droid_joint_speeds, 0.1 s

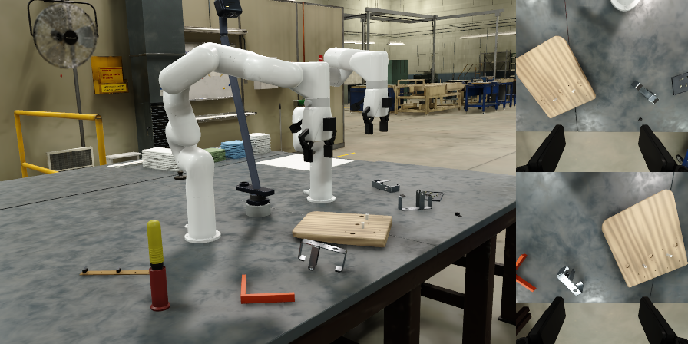R joints 74 -17 -43 118 -12 75 -144, 438 -150 298, 0 0 -100, 0 100 0, 89. L joints 45 -29 -24 124 -11 83 -154, 393 244 337, 0 0 -100, 0 100 0, 89. Camera 1361 -1286 538, -71 68 -19, 69 72 -4

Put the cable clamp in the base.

[-0.01, 0.00, 0.00, 0.01, 0.00, -0.01, 0.03, 0.00, -0.01, 0.01, 0.00, 0.01, 0.00, -0.02, 0.03, 0.00]
